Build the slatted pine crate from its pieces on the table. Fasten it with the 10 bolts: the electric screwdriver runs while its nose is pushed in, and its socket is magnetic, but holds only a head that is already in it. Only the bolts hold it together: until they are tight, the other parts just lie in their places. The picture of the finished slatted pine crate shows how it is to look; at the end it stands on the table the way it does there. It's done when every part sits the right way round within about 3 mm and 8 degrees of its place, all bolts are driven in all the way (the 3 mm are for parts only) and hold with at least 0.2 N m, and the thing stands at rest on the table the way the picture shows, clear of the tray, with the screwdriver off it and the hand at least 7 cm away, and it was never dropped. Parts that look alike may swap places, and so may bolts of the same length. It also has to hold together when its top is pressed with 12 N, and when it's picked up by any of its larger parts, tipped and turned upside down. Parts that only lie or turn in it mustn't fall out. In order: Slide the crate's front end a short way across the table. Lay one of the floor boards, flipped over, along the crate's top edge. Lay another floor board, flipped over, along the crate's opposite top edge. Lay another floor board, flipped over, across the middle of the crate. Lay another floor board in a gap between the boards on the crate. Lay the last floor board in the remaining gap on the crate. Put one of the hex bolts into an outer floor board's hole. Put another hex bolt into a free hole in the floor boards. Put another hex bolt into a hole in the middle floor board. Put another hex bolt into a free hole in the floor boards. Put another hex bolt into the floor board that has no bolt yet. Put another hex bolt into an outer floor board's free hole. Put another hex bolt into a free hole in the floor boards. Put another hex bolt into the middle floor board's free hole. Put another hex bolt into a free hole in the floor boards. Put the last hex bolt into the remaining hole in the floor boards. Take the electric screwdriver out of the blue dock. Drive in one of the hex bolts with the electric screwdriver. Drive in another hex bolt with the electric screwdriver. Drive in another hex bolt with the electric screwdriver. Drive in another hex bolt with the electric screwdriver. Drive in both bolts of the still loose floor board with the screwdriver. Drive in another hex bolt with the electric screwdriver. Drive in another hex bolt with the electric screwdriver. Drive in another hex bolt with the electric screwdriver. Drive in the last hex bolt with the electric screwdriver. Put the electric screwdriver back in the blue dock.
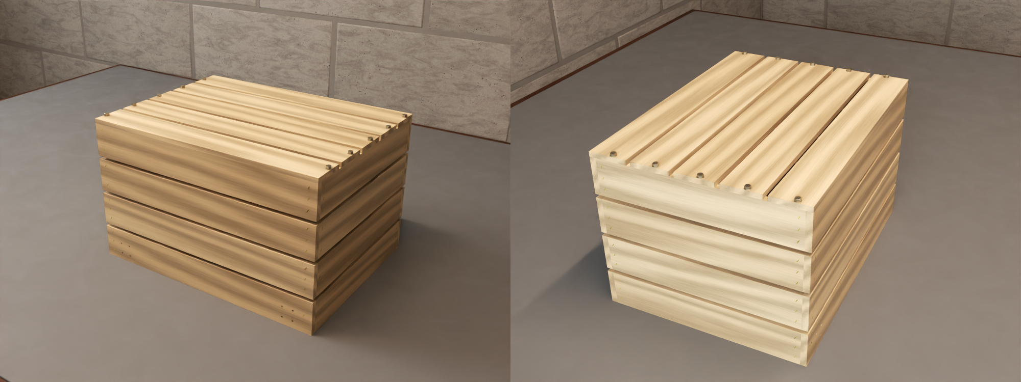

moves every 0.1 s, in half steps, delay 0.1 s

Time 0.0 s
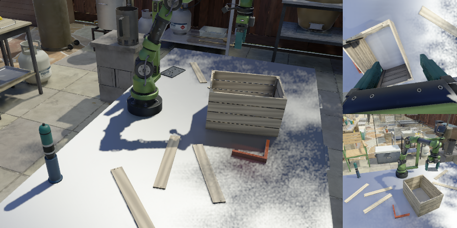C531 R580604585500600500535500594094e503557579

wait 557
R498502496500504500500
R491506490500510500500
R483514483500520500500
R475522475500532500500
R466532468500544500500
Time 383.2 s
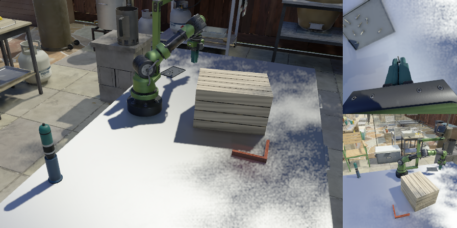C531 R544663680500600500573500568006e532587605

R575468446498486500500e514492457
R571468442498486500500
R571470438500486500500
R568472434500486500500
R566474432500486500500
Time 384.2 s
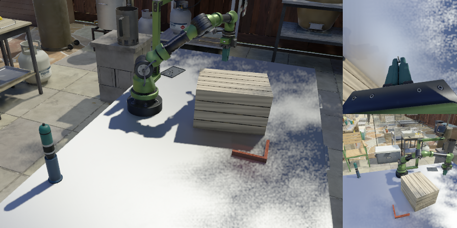C531 R581646644500600500553500585006e535582582

R549468413500486500500e498494458
R545470413500486500500
R543472411498486500500
R541472412498488500500
R539470414500488500500
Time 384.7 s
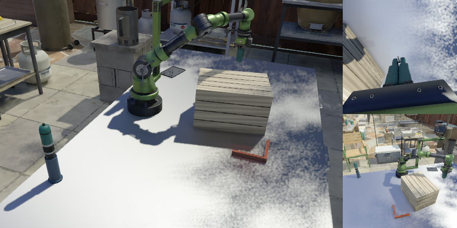C531 R594638621500600500542500591006e534580572

R535470412500486500500
R529474410498486498500e494500466
R523476407498486498500
R521476403500486500500
R516480399500486502500
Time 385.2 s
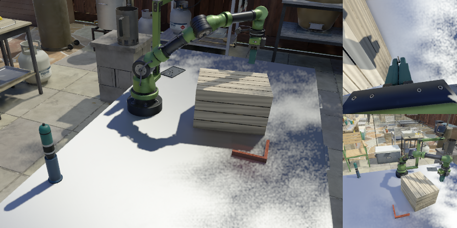C531 R603630593500600500528500596006e532580563

R508488399500486500500
R507498407500486500500
R508508419500488500500
R506516436498492500500
R503518454498494500500e499510474
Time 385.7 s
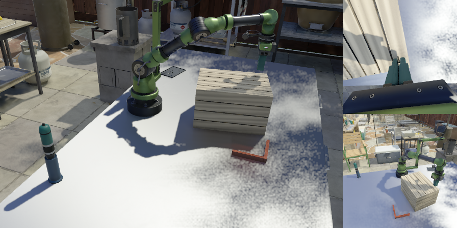C531 R605630573500600500519500598006e530580555

R501518476
R499514490500498500500
R500508500
hold
R500500500
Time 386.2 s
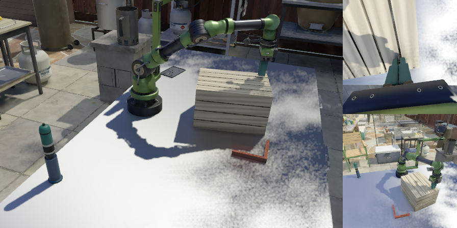C531 R605633569500600500517500599006e530582552

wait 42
R500504502500506500500
R498508504500514500500
R496510504500512500500
R498510502
R500510500
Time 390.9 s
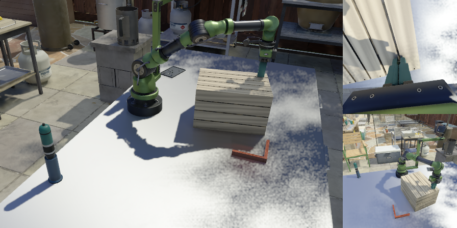C531 R605635570501600500524500597006e529581551

R500510502500500500514
R500506502500500500507
hold
hold
hold
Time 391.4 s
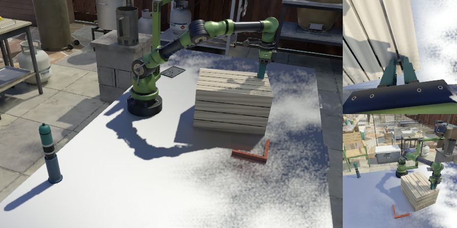C531 R605636570501600500524500597013e529582551

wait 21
R500504502500500500487
hold
hold
hold
hold
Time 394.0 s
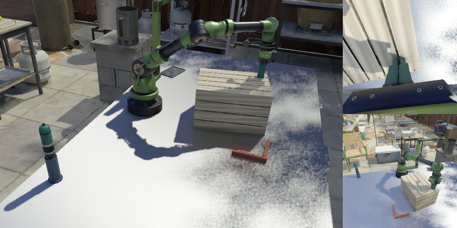C531 R605636570500600500524500597006e530582551

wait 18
R502502500
R502498500
R502494500
R500488500
R500482502
R500480502
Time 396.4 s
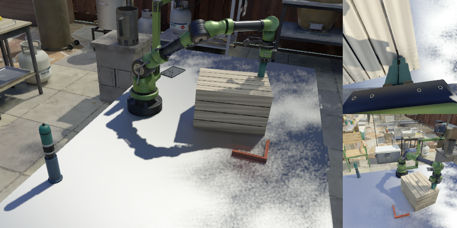C531 R605633571500600500524500597006e530581552

R500484502
R500490502
R508492504
R516492505
R525496511
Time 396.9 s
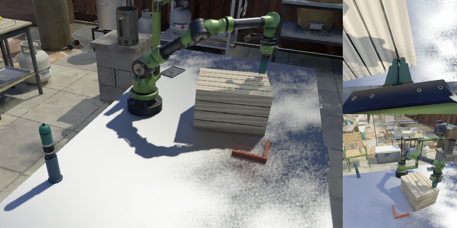C531 R608631572500600500524500597006e531582555

R533500514
R535502514
R533500514
R525500511
R516500507
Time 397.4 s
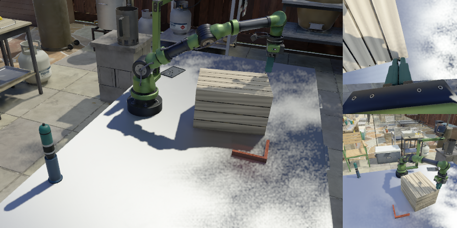C531 R615631575500600500524500597006e540590565

R508500504
hold
hold
hold
R500498500
hold
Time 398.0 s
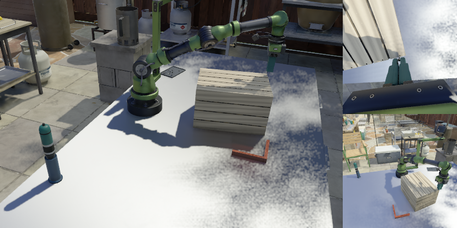C531 R616631576501600500524500597006e541591567

hold
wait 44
R500504500
R498508500
R498508502500500498500
R500506502
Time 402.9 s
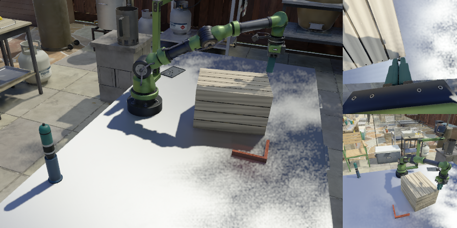C531 R616632576501600500524500597006e540590565

hold
hold
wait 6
R500502500
R500504500
R500504500
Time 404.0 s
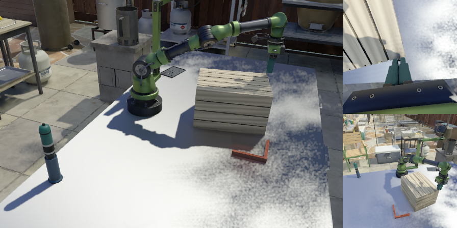C531 R616633576501600500524500597006e540590565

R500506500
R500508500
R500508502
R500508502
hold
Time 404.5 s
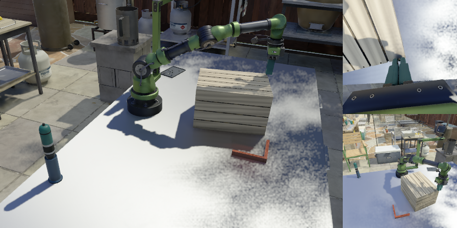C531 R616635576501600500524500597006e540590564

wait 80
R500500500500500500514
R500500500500500500507
hold
hold
hold
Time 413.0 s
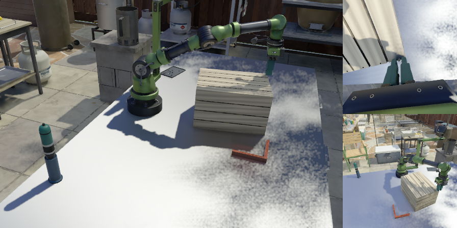C531 R616635576501600499524500597020e539590564

R498498498
R498494498
R500490500
R500486502
R498482500
